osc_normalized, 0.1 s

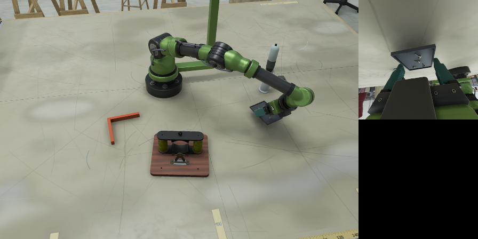R 275 384 814, -58 -20 -79, 33 -94 0, 78. Camera 1078 -95 1652, -69 11 -72, 15 99 0

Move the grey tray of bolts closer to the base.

[0.069, -0.091, -0.007, 0.002, -0.004, 0.180, -0.44]
